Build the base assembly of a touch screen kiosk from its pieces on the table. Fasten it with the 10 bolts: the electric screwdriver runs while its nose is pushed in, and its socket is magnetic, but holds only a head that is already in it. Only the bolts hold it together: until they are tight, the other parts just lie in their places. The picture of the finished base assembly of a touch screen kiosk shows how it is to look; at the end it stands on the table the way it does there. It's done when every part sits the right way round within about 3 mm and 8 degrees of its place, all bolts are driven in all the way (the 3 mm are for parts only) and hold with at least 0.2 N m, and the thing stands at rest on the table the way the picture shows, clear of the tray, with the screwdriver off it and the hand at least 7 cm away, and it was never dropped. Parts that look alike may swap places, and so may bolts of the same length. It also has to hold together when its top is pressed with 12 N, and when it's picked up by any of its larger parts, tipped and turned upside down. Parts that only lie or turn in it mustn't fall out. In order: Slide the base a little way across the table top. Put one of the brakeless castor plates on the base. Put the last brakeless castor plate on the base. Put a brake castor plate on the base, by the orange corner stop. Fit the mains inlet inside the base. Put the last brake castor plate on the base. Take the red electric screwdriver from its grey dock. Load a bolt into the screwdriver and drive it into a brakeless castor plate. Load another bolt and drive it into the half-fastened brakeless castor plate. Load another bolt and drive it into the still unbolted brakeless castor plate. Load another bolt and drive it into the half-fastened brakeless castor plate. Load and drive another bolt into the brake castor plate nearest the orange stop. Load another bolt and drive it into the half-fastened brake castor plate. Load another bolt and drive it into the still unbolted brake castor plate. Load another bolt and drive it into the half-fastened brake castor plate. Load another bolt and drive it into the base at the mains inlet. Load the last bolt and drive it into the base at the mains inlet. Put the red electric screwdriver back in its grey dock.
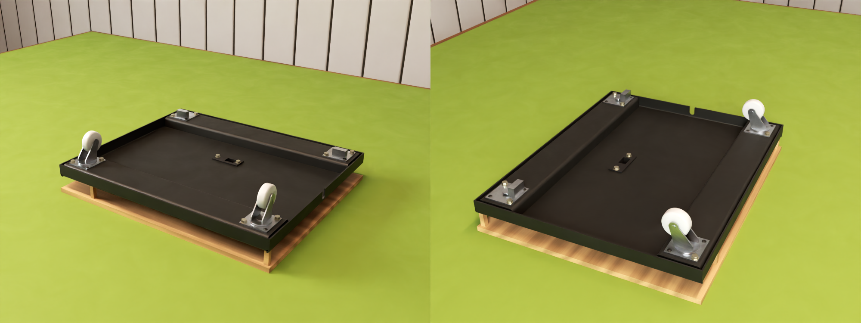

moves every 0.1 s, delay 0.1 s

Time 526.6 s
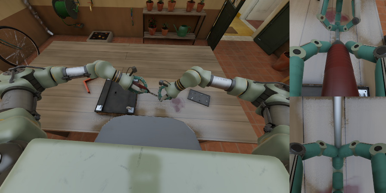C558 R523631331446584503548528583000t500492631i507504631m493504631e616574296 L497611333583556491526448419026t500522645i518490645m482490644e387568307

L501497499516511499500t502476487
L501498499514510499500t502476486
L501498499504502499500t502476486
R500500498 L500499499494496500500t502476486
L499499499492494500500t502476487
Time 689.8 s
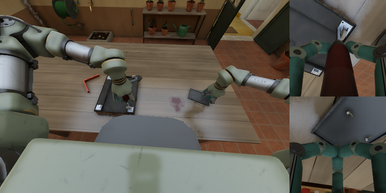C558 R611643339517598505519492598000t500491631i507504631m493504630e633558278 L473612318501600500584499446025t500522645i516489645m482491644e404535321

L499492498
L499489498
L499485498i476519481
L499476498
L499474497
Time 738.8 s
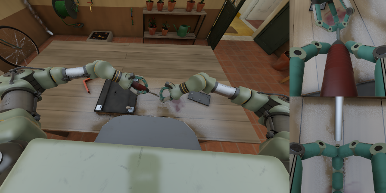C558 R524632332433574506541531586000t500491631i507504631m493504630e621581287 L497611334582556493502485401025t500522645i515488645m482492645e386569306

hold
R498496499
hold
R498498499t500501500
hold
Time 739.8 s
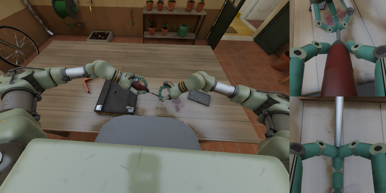C558 R523631332433574506541531586000t500491631i507504631m493504630e620580288 L497611334582556493502485401025t500522645i515488645m481492645e386569306

R499497498500500492500
R499496498499500491500
R499496499499500491500
R499496499499500492500 L500498498497498500500
L500498498491493501500
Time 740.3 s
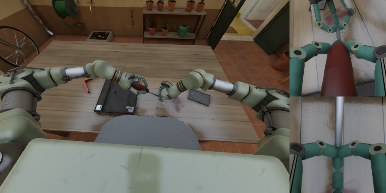C558 R523630332440580506545527585000t500492631i506504631m493504631e618577292 L497611334582556493502485401025t500522645i515488645m481492645e386569306

R499497499500500497500
L500498499500499500500
L500498499510507499500
Rt500502499 L500498499517512498500
R500498499
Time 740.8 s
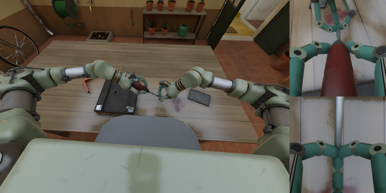C558 R523630332444583505546525585000t500492631i506504631m493504631e616576294 L497611333582556493503484401025t500522645i515488645m481492645e386569306

L500498499502501500500
L500498499493495501500
Ri497498498 L499497499
L497496499
L494494499
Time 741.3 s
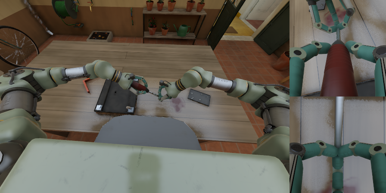C558 R523630332444583505546525585000t500492631i506504632m493504631e616576294 L497611334582556493501486401025t500522645i515488645m482492645e386569306

L490491499
L488489500
R500500499t500503499m504498498 L489490500e493492496
Ri496497497 L493493499
R500499499t500504498i495497496m505497497 L502499498
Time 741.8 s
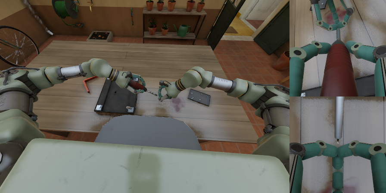C558 R523630332444583505546525585000t500492631i506504632m493504631e617576294 L494608334582556493502485401025t500522645i515488645m482492645e384567304

Rt500504497i494496495m506497496
Rt500504497
Ri494497496 L501499499
Rt500504498
hold
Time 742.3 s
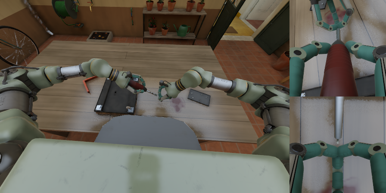C558 R523630332444583505546525585000t500493631i506503631m494503631e616576294 L494609334582556493502485401025t500522645i515488645m482492645e384567305

hold
Ri494497496
hold
hold
Rm506496496
hold
hold
hold
hold
hold
Li475517481
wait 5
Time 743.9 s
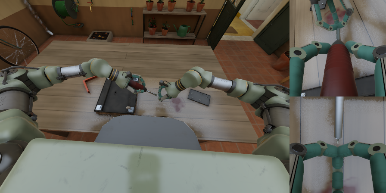C558 R523630332444583505546525585000t500493632i506503631m494503631e616576294 L494609334582556493502485401025t500522645i515488645m481492645e384567305

hold
hold
hold
hold
hold
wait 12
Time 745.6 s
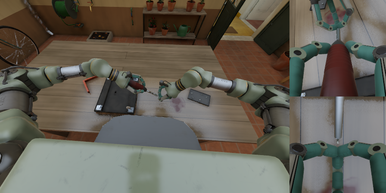C558 R523630332444583505546525585000t500493632i506503631m494503631e616576294 L494609334582556493502485401025t500522645i515488645m482492645e384567305

hold
hold
hold
Li476518481
hold
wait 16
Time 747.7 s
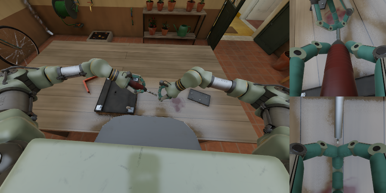C558 R523630332444583505546525585000t500493632i506503631m494503631e616576294 L494609334582556493502485401025t500522645i515488645m482492645e384567305

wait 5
L499497499
L497495499
R504499500497505500500 L489492503499498503500
R511499501493511499500 L480491508498496506500
R521500502487521498500t500503498i495497497m505497497 L470490514496492511500
R529501504481530497500t500504498i494497496m506497497 L463491519494489515500
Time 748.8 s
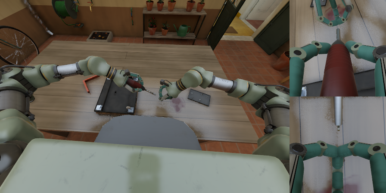C558 R525630332445583505552529581000t500493632i506503631m494503631e617576294 L490607335580559494505484402025t500522645i515488645m482492645e382565304

R536503505478537497500t500503498i495498497m505497497 L459491523492486519500
R538505505476541497500t500501499i498499498m503499499 L457493527492485520500
R540506504476543496500t500498500i502502500m499501500 L457493528493483521500
R541504504476544496500t500498501i502501501m499501501 L457493527493482521500
R543503504477545496500t500497501i503502501m497502501 L457492527494481521500
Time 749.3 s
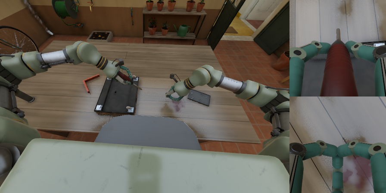C558 R539632334452588506585544531000t500491632i507504632m493504632e622575288 L473605346563578502530478407025t500522645i515488645m482492645e379554303

R543503505478545496500t500499500i501501500m499501500 L456492527495481521500
R543503505479546496500t500498500i502502500m498501500 L456492527496481520500
R542503504480546496500t500499500i501501500 L457492527497481520500
R542502504481546496500t500498500i502501500m498501500 L457492528498480520500
R541502504482546496500t500499500i501500500 L456491528499479520500
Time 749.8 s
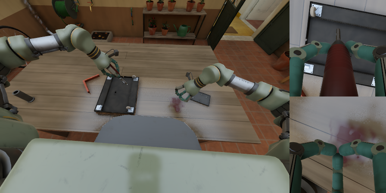C558 R557634336461592506584538460006t500489633i509506633m491505632e627573282 L454603358537593509559484421025t500522645i515488645m482492645e380544304

R542503506483547496500t500499500i501501500 L455493527501479519500
R542503506484547496500 L456495526502480518500
R542505505484548496500t500499500i501501500m499501501 L462500522502482516500
R540505505485548496500 L470504517502486513500
R538505505486548496500t500498500i501500500m499501500 L481507510501491509500
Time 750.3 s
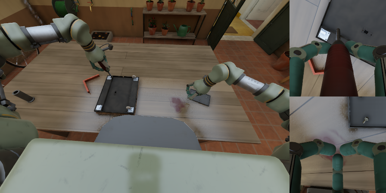C558 R576636339472596506533515407009t500487633i511507633m489506633e631572277 L434603369507598516582504443025t500522645i515488645m482492645e384536306

R538504504488548496500t500499500i501500500 L490508505501495505500
R538503504489549496500 L496505502
R539503504490549496500
R539503504490549496500
R540503505491549496500
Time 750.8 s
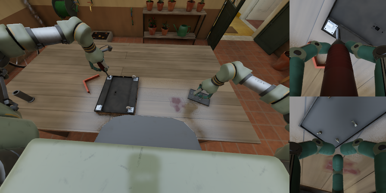C558 R590638342480598506471500404011t500486633i512507633m489507632e632572275 L431606371502598517584508446025t500522645i515488645m482492645e385537307

R540506505492549496500
R539509505493548496500
R533511504495541497500
R525511503496532497500
R516508501498520498500
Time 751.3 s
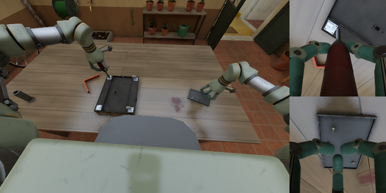C558 R606642344489599506418494443011t500486633i512507633m489507632e632573274 L431606371502598517584508446025t500522645i515488645m482492645e385537307

R508503500
hold
hold
hold
hold
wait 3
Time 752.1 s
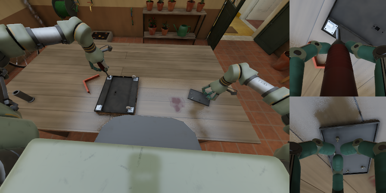C558 R609644345491599506412495453011t500486633i512507633m489507632e632574273 L431606371502598517584508446025t500522645i515488645m482492645e385537307

hold
hold
hold
hold
hold
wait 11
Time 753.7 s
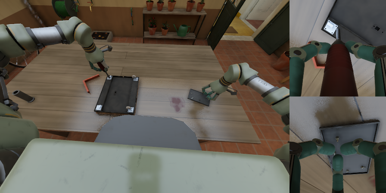C558 R609644345491599506412495453011t500486633i512507633m489507632e632574273 L431606371502598517584508446025t500522645i515488645m482492645e385537307

Li475517481
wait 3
L500500501
L499503503
L500505504
L499506504
L500505503
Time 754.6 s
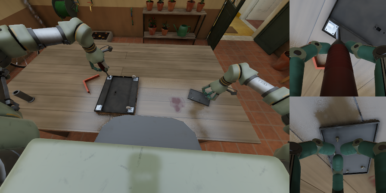C558 R609644345491599506412495453011t500486633i512507633m489507632e632574274 L431607372502598517584508446025t500522645i515488645m482492645e385537308

L500503502
L500501501
L500500500
L500500500
hold
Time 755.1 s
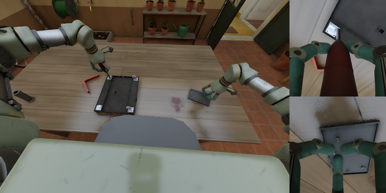C558 R609644345491599506412495453011t500486633i512507633m489507632e632574273 L431609374502598517584508446025t500522645i515488645m482492645e386539309

L500499499
hold
L500500498
hold
L499500497
Li476518481
L498500497t501479489
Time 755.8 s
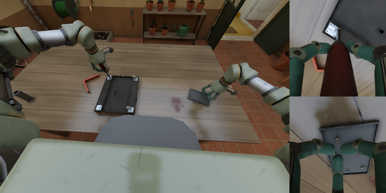C558 R609644345491599506412495453011t500486633i512507633m489507632e632574274 L431609374502598518584508446025t500522645i515488645m482492645e386539309

hold
L499497501497500500500
L499497505494500500500
L500497510491500501500
L500497512489500501500
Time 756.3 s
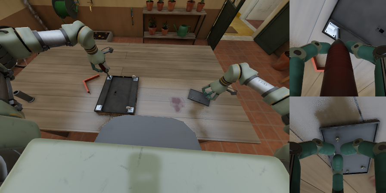C558 R609644345491599506412495453011t500486633i512507633m489507632e632574274 L431610374502599515584506446025t500522645i516488645m482492645e387539310

L501498513489500501500
L501498512490500501500i475517481m526514482
L501498508493500501500
L501497503
Lt501479489
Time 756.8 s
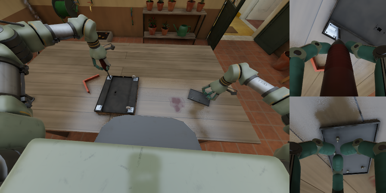C558 R609644345491599506412495453011t500486633i512507633m489507632e632574273 L431610379501600500584499446025t500522645i515488645m482492645e397538317

Lt501479489
L500497499501500500500t501479489
Lt501479489
Lt501479489
L499498499t501479489
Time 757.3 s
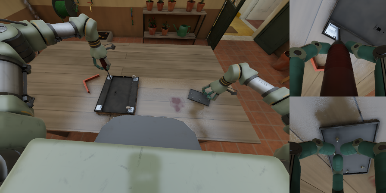C558 R609644345491599506412495453011t500486633i512507633m489507632e632574273 L432610379501600500584499446025t500522645i515488645m482492645e398538317

Lt501479489
Lt501479489
Lt501479489
Lt501479489
Lt501479489
Lt501479489
Lt501479489
Lt501479489
Lt501479489
Lt501479489i476518481
Lt501479489
Lt501479489
Lt501479489
hold
Lt501479489
Lt501479489
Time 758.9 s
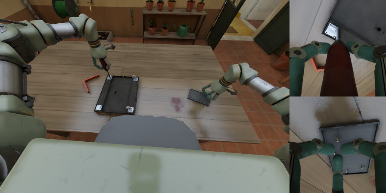C558 R609644345491599506412495453011t500486633i512507633m489507632e632574273 L432610379501600500584499446025t500522645i515488645m482492645e398538317

Lt501479489
Lt501479489
Lt501479489
Lt501479489
Lt501479489
Lt501479489
Lt501479489
Lt501479489
Lt501479489
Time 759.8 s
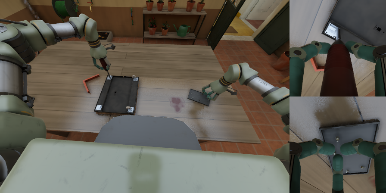C558 R609644345491599506412495453011t500486633i512507633m489507632e632574273 L432610379501600500584499446025t500522645i515488645m482492645e398538317

R499501499500503500500 L500499499t501479489m527513482
R499505500500507500500 L499500499t501479489
R499509500500511500500 L499502499t501479489
R499512499500514500500 L498505498t501479489
R499511499501512499500 L499507498t501479489
R499509498501508499500 L498508499t501479489
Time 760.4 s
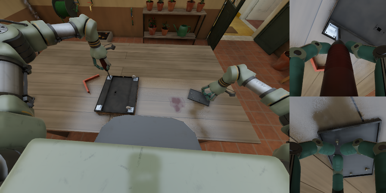C558 R609647345492599506407494465011t500486633i512507633m489507632e631577273 L431611379501600500584499446025t500522645i515488645m482492645e397539318

R498504498 Lt501479489
R498502497500502500500 L499506499t501479489
R497501497 Lt501479489
R497502497 Lt501479489
Lt501479489
